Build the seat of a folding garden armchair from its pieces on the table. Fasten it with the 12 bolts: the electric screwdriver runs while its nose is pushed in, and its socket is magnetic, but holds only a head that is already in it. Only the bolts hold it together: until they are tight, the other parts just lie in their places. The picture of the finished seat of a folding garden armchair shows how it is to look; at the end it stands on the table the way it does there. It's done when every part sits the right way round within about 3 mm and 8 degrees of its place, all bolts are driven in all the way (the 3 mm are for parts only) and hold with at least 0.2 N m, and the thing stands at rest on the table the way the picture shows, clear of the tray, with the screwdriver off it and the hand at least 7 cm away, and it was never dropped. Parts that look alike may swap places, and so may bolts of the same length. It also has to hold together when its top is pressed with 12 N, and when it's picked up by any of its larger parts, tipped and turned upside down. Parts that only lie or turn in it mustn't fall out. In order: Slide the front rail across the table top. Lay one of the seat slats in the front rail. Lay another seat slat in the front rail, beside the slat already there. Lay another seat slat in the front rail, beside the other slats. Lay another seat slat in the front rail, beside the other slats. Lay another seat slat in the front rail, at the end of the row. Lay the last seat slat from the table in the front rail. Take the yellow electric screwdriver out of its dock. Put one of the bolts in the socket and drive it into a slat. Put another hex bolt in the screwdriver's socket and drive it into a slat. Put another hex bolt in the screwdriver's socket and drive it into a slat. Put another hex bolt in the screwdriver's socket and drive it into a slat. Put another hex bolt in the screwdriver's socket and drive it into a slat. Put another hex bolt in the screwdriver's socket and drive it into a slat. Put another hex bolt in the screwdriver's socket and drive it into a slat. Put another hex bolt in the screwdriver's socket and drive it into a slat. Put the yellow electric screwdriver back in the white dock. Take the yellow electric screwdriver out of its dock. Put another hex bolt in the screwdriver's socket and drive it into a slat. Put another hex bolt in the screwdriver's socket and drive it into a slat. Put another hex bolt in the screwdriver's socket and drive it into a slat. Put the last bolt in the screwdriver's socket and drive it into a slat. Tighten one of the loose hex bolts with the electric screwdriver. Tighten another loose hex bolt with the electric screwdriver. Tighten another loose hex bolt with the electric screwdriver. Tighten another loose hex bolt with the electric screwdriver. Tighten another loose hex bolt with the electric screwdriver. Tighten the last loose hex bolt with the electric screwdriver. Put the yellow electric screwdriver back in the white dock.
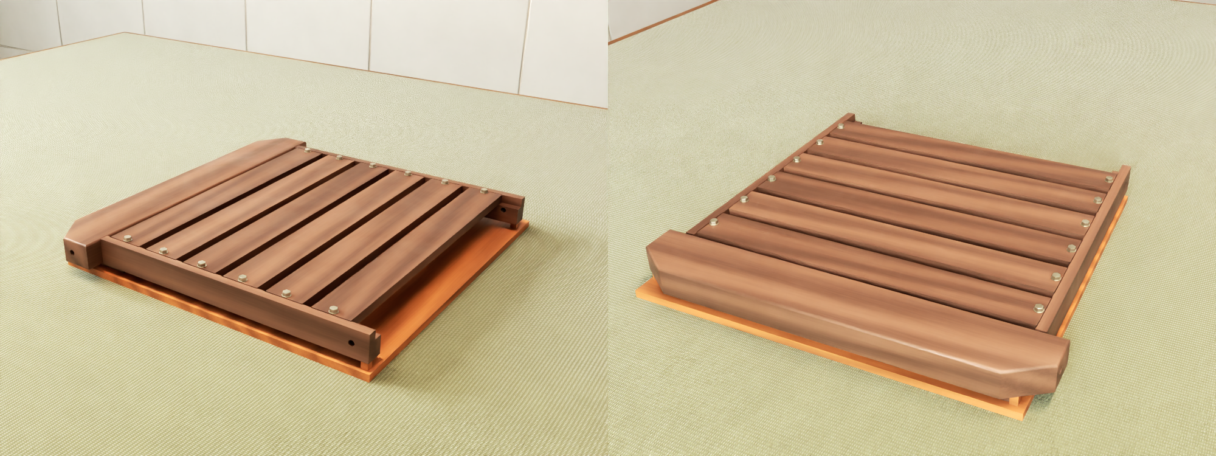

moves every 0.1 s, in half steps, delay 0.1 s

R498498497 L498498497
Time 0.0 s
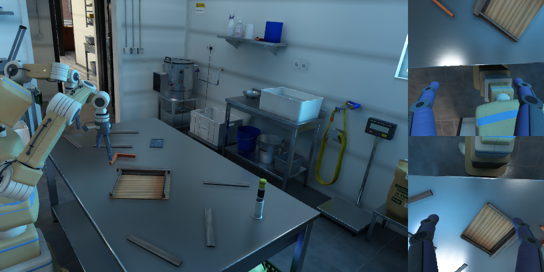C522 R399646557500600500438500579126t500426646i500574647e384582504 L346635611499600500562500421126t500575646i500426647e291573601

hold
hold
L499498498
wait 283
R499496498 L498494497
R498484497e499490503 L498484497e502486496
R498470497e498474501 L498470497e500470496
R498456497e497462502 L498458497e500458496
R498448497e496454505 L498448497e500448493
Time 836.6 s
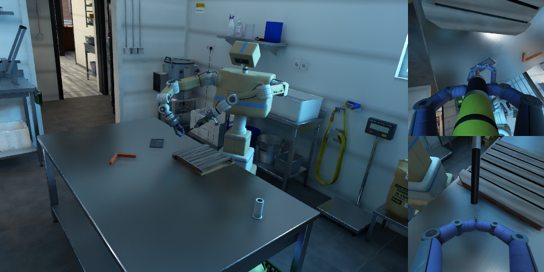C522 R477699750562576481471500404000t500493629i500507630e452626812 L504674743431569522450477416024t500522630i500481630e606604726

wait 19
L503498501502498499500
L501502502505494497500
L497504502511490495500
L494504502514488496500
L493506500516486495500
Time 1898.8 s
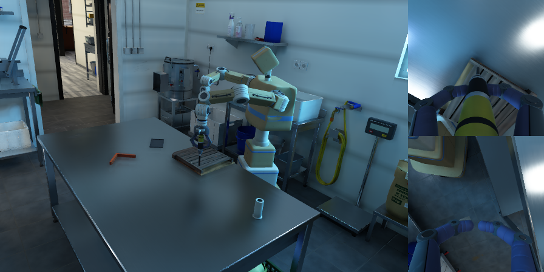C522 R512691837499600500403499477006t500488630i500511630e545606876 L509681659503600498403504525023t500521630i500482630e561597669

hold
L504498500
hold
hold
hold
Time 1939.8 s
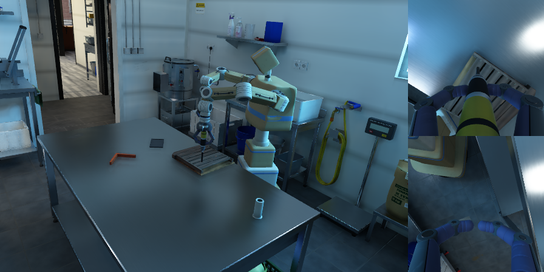C522 R512692837499600500403499477006t500488630i500511630e545606876 L514676665503600497403503522023t500522630i500482630e565593664

L588488572502520499500
L590492575502520499500e530480476
L590494575502522499500
L590494575502522499500
L588492575502520496500
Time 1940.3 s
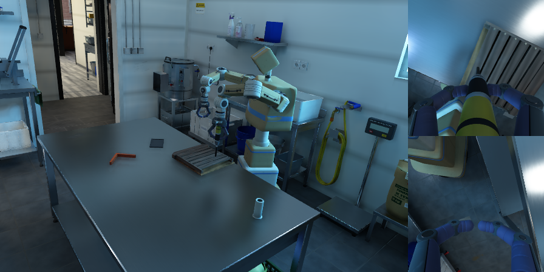C522 R512691837499600500403499477006t500488630i500511630e545606876 L537674684501600496409502541023t500522630i500482630e575586654

L587494573502520496500
L584492572501520497500e489482524
L565502558501516497500
L545516538501510497500
L523520518
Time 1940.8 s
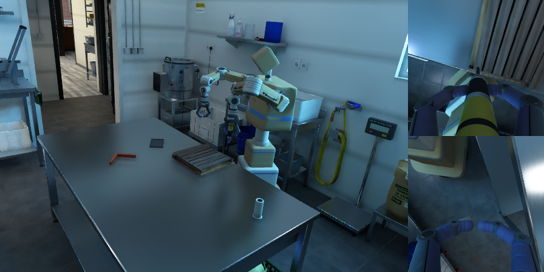C522 R512691837499600500403499477006t500488630i500511630e545606876 L556674700501600496416503555023t500522630i500482630e574582657

L510512505
L503506501502502499500
L503504501
L503504501
L503504501
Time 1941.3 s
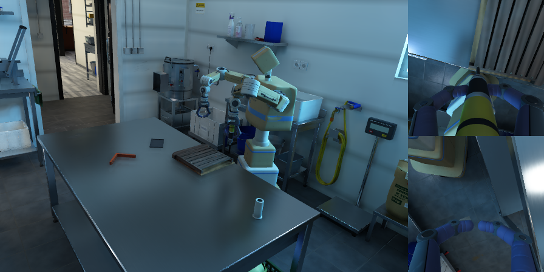C522 R512691837499600500403499477006t500488630i500511630e545606876 L558678702501600497417503556023t500522630i500482630e572585658

hold
hold
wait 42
L502500499
L502504499
L500508500
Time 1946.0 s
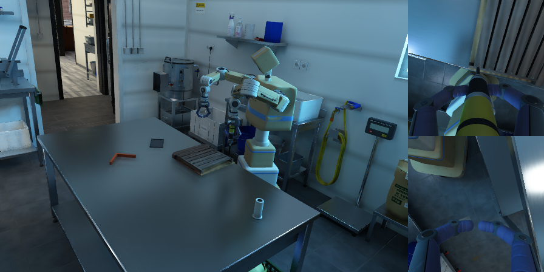C522 R512691837499600500403499477006t500488630i500511630e545606876 L558679702502600497417503556023t500522630i500482630e571586658

L500510500
L500510500
L502508499
L503506501
L503502501
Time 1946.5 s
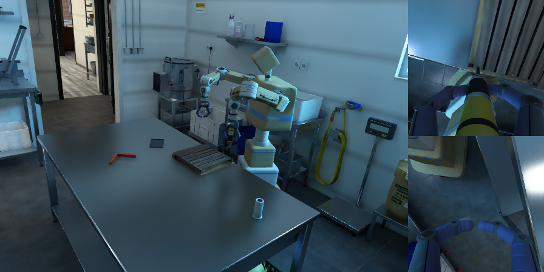C522 R512691837499600500403499477006t500488630i500511630e545606876 L557682701502600497417503556023t500522630i500482630e570588658

L501500502i500529477
hold
hold
Li500529478
hold
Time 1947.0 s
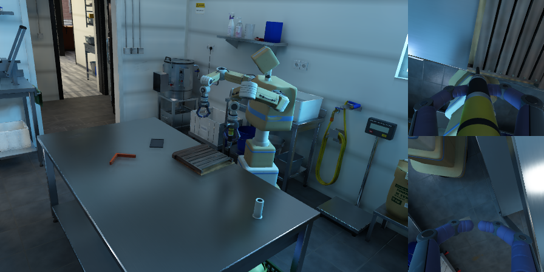C522 R512691837499600500403499477006t500488630i500511630e545606876 L557683702502600497417503556023t500522630i500482630e570589659

L504496500
hold
L503496501
hold
L500498500
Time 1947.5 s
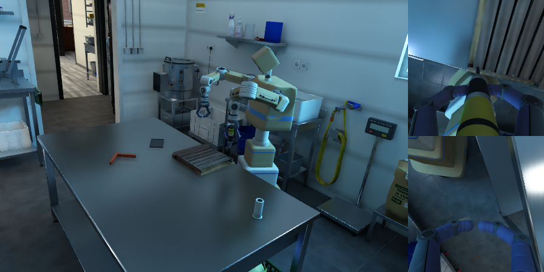C522 R512691837499600500403499477006t500488630i500511630e545606876 L557683702502600497417503556023t500522630i500482630e570589659

hold
L502498496
L505498497
L504498500
L504498502t500481490
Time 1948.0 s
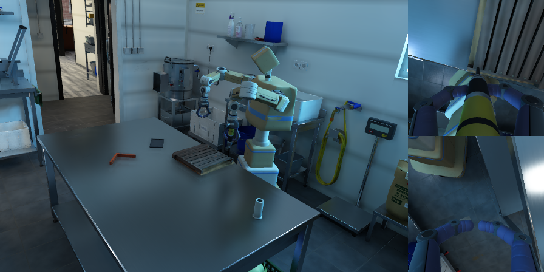C522 R512691837499600500403499477006t500488630i500511630e545606876 L557683702502600497417503556023t500522630i500482630e570589658

hold
hold
hold
hold
hold
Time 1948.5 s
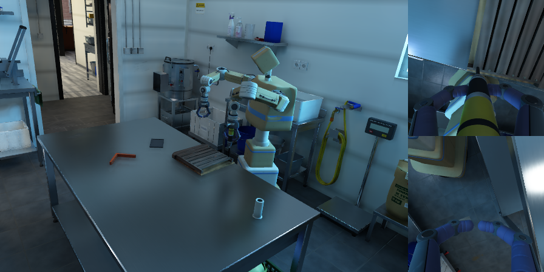C522 R512692837499600500403499477006t500488630i500511630e545606876 L557683702501600497417503556023t500522630i500482630e570589659

hold
hold
hold
hold
Lt500481489
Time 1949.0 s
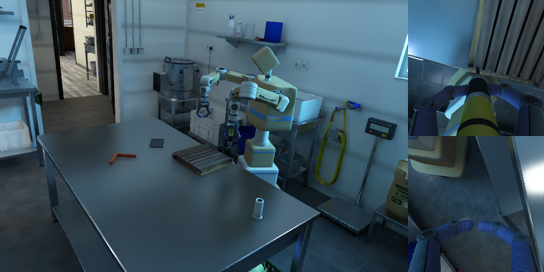C522 R512692837499600500403499477006t500488630i500511630e545606876 L557684702502600497417503556023t500522630i500482630e570589659

hold
hold
hold
hold
hold
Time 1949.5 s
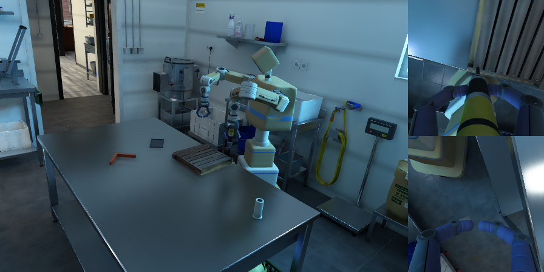C522 R512691837499600500403499477006t500488630i500511630e545606876 L557684702501600497417503556023t500522630i500482630e570589659

hold
hold
hold
hold
hold
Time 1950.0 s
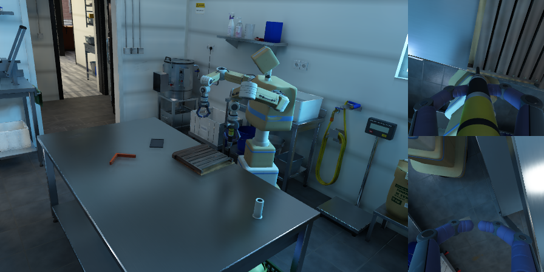C522 R512691837499600500403499477006t500488630i500511630e545606876 L557684702501600497417503556023t500522630i500482630e570589659

hold
hold
hold
hold
hold
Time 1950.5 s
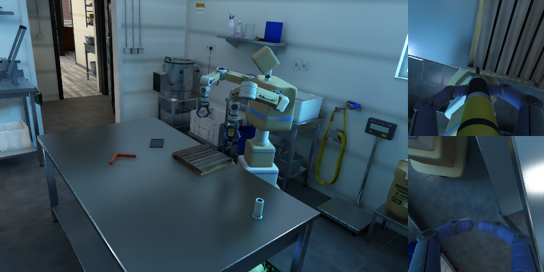C522 R512691837499600500403499477006t500488630i500511630e545606876 L557684702501600497417503556023t500522630i500482630e570589659

hold
hold
hold
hold
hold
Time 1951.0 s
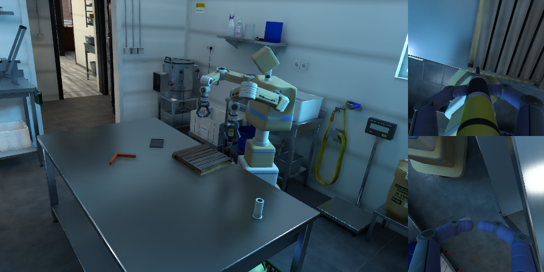C522 R512691837499600500403499477006t500488630i500511630e545606876 L557684702501600497417503556023t500522630i500482630e570589659

hold
hold
hold
hold
hold
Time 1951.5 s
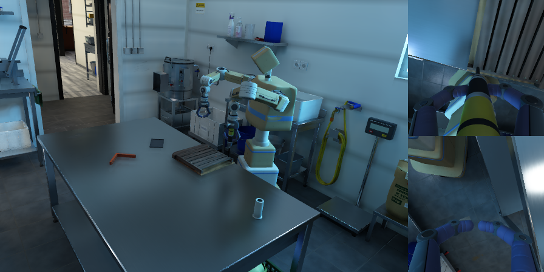C522 R512691837499600500403499477006t500488630i500511630e545606876 L557684702501600497417503556023t500522630i500482630e570589659

hold
hold
hold
hold
hold
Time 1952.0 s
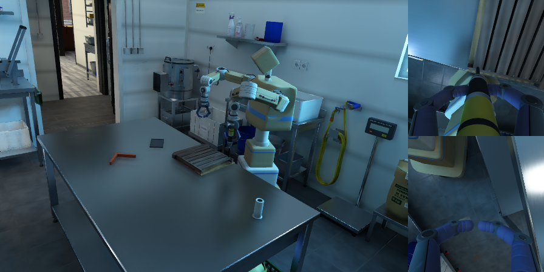C522 R512691837499600500403499477006t500488630i500511630e545606876 L557684702501600497417503556023t500522630i500482630e570589659

hold
hold
hold
hold
hold
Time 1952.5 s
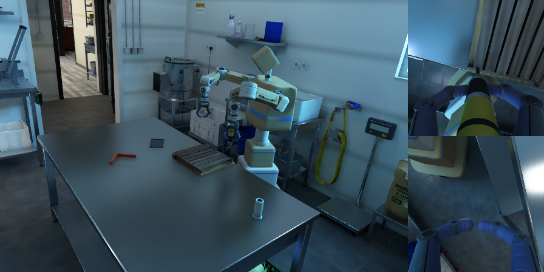C522 R512691837499600500403499477006t500488630i500511630e545606876 L557684702501600497417503556023t500522630i500482630e570589659

L503500501
L503508501
L503514498
L503516498
L503514498
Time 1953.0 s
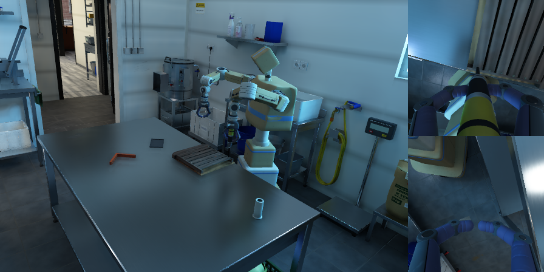C522 R512691837499600500403499477006t500488630i500511630e545606876 L557685702501600497417503556023t500522630i500482629e569590659

L503516498t500481490i500529479
Lt500480489i500528482
hold
L505514497
hold
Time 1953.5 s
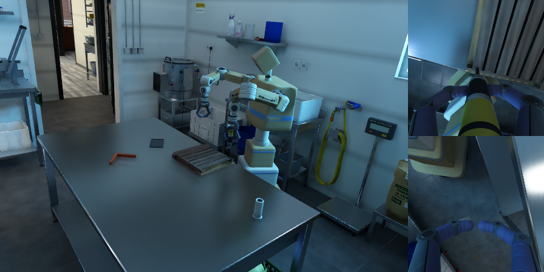C522 R512692837499600500403499477006t500488630i500511630e545606875 L557685702501600497417503556023t500522628i500482628e569591659

L505514497
hold
L503516498
hold
L505514497
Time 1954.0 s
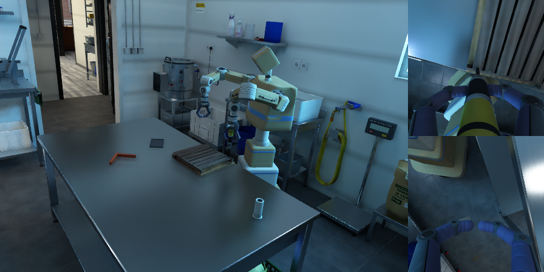C522 R512692837499600500403499477006t500488630i500511630e545606875 L557686702501600497417503556023t500522628i500481628e569591659

L505514497
hold
hold
hold
L505516497
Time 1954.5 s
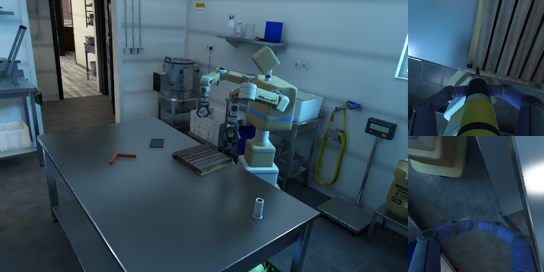C522 R512692837499600500403499477006t500488630i500511630e545606875 L557686702501600497417503556023t500522628i500481628e569591659

hold
hold
L503514498
hold
hold
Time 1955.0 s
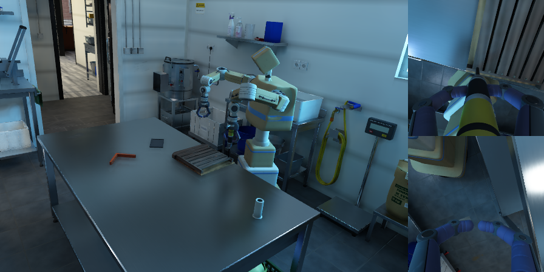C522 R512692837499600500403499477006t500488630i500511630e545606875 L557686702501600497417503556024t500522628i500481628e569591659

L505516497
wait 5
Le488608477
Re499500498
hold
hold
Lt500481491i500529484
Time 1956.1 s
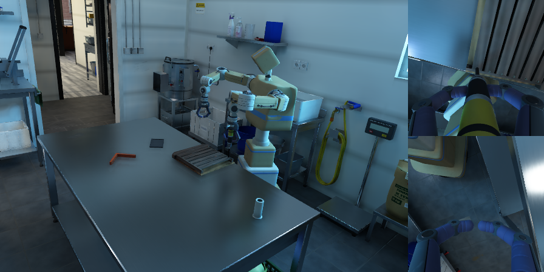C522 R512692837499600500403499477006t500488630i500511630e545606875 L557686702501600497417503556024t500522628i500481627e568604655

hold
hold
hold
hold
hold
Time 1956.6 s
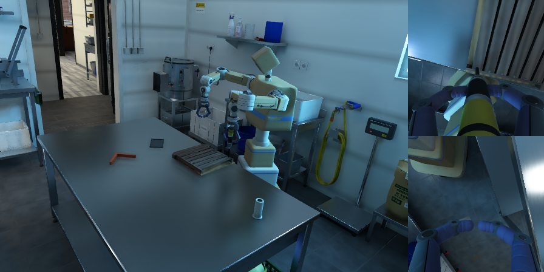C522 R512691837499600500403499477006t500488630i500511630e545606875 L557686702501600497417503556024t500522628i500481627e568604655

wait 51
L505510497500496500500e498500504
Re499502498 L503502498500490500500
L503498498501488502500i500529483e503486501
L504492500501492502500i500529482
L504490500e504478500
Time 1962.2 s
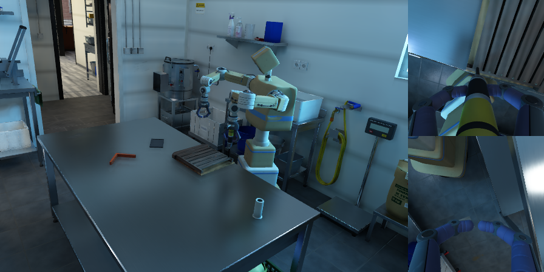C522 R512691837499600500403499477006t500488630i500511630e545606875 L557685702501600497414502551023t500521629i500481628e568602655

L504496500502502499500t500481489e504484502
L503494498500500500500
L502494499500494500500e502484503
L503492501501496502500i500529480
L501490502501504502500e502482503
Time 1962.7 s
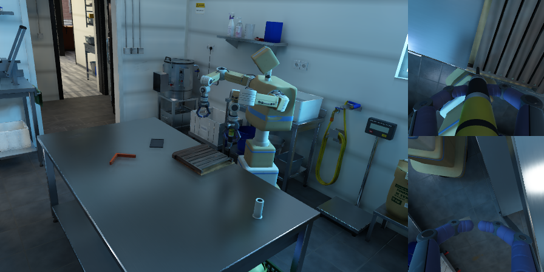C522 R512691837499600500403499477006t500488630i500511630e545606876 L557684702501600497413502550023t500521629i500482630e569597656

L501488502
L502488503500500500500e502480506
L508490505i500529479
L507488507500498500500e501480509
L506490506
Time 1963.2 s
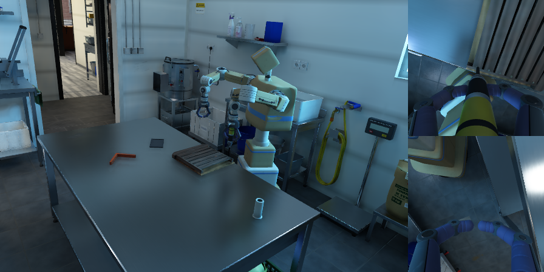C522 R512691837499600500403499477006t500488630i500511630e545606876 L558682703501600498414502551023t500521629i500482630e569593657

hold
hold
hold
hold
hold
hold
hold
hold
hold
hold
hold
hold
hold
hold
hold
hold
hold
hold
hold
hold
hold
hold
hold
Lt500481489i500529478
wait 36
Li500529477
hold
hold
hold
hold
hold
Lt500482490
hold
hold
hold
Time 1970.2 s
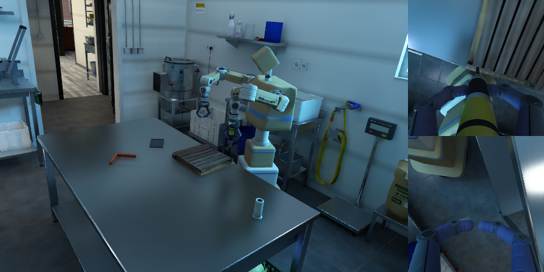C522 R512691837499600500403499477006t500488630i500511630e545606876 L558682703501600498414502550023t500521630i500482630e569591658

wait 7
Lt500481490
hold
hold
L498494504500492500500e498490508
L492492510500480500500e496478517
L486488516500472500500
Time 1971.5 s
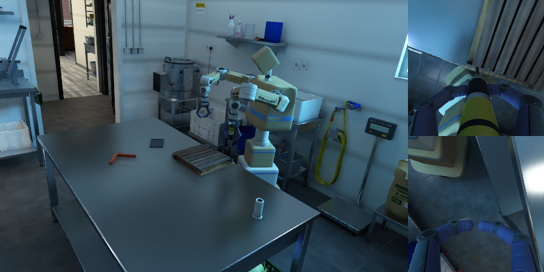C522 R512691837499600500403499477006t500488630i500511630e545606876 L558682703501600498412502548023t500521630i500482630e569591658

L483488518500466500500
L482488516500466500500
L485490514500470500500
L490490511500480500500e495494515
L496492505500490500500
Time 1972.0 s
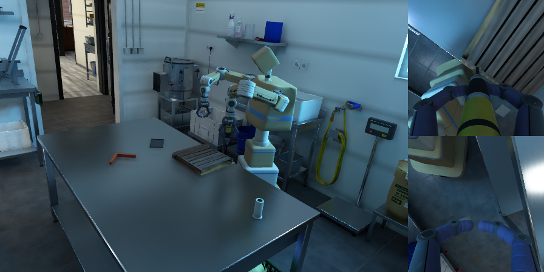C522 R512692837499600500403499477006t500488630i500511630e545606876 L553680708502600498402502521023t500521630i500482630e567588663

L498492504
L498492504
L498494504
L497494502
L498494501
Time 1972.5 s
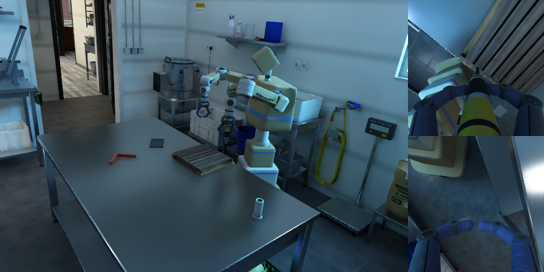C522 R512691837499600500403499477006t500488630i500511630e545606876 L551679709502600498402503518023t500521630i500482630e567587665

hold
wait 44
L503498501
L502504499
L502510499
L502510499
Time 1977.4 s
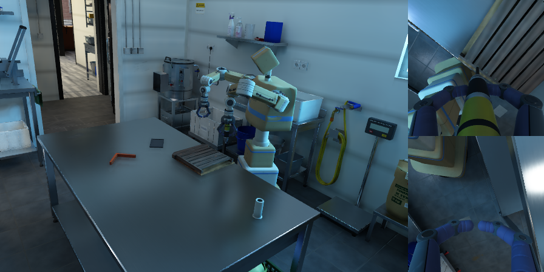C522 R512691837499600500403499477006t500488630i500511630e545606876 L551679709502600498402503518023t500521630i500482630e566587665

L503508501
L502508499
L502506499
L502504499
hold
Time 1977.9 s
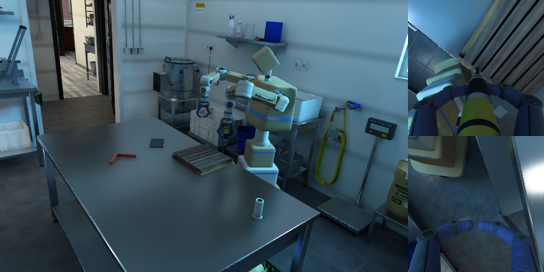C522 R512691837499600500403499477006t500488630i500511630e545606876 L551683709502600498402503518023t500521630i500482630e565590665

L503498501
L503498501
hold
L503496498
hold
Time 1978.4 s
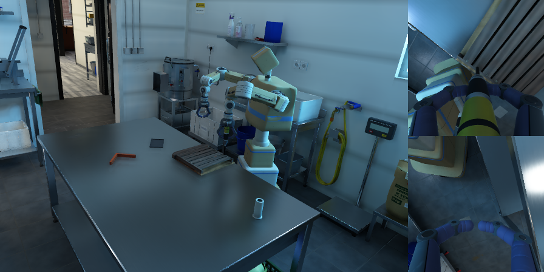C522 R512692837499600500403499477006t500488630i500511630e545606876 L551684709502600498402503518023t500521630i500482630e565590666

L504494500
L504494502
hold
L500494500
L499494498
